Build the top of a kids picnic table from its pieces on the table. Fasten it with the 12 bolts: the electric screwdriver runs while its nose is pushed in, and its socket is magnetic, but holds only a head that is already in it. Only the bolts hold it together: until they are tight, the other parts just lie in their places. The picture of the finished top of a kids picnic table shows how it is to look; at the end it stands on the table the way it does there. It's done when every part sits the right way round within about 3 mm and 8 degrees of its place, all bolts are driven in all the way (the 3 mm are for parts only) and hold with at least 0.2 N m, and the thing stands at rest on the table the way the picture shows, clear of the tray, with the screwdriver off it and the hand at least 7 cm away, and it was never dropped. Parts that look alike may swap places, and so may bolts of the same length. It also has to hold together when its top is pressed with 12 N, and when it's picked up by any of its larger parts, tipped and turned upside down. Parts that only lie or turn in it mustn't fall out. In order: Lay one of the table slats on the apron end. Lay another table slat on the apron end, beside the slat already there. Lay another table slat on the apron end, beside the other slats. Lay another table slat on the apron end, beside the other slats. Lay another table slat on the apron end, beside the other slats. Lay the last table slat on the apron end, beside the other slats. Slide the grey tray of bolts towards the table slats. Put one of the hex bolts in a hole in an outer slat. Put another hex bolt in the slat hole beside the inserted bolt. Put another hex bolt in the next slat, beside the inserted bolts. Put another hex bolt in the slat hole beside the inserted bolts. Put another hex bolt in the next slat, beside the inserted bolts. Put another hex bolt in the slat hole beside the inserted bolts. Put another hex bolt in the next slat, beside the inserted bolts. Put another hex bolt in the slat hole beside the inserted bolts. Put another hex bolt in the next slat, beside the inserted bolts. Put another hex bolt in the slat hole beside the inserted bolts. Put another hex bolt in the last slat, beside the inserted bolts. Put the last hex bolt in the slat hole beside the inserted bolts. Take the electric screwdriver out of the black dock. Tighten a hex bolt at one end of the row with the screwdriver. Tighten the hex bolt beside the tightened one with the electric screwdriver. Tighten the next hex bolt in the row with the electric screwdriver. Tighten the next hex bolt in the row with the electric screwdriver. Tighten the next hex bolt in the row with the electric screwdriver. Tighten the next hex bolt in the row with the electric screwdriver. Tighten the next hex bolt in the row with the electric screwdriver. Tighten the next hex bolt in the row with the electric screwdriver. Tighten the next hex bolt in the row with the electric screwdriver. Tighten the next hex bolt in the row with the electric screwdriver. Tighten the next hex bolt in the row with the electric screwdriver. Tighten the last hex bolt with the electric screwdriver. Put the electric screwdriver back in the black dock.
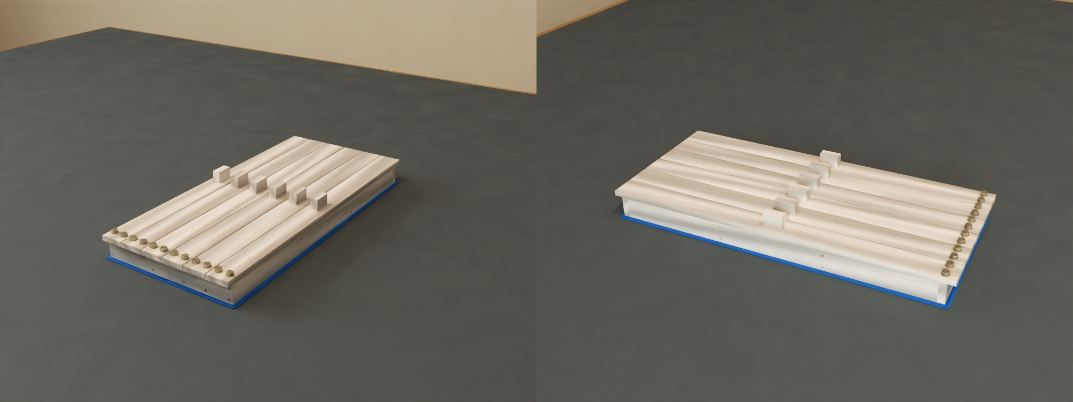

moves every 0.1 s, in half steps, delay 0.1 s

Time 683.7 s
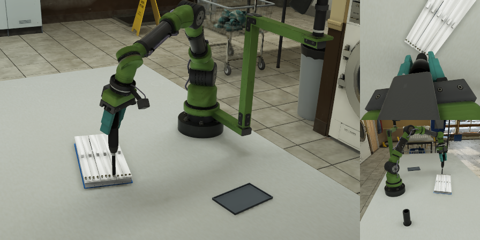C523 R451649575473595515550500587036e506578632

hold
hold
hold
hold
hold
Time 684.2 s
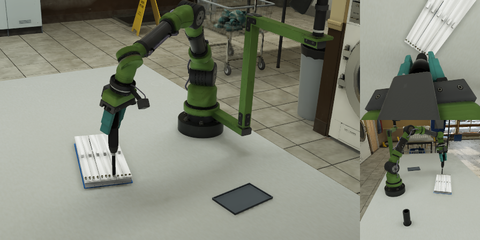C523 R451649575473595515550500587036e506578632

hold
hold
hold
hold
hold
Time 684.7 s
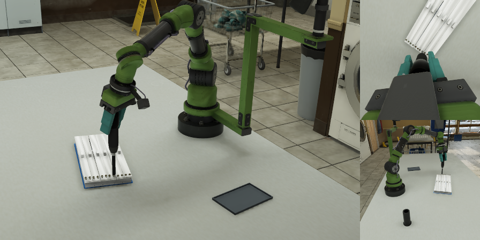C523 R451649575473595515550500587036e506578632

hold
hold
R502508504
hold
R505510503
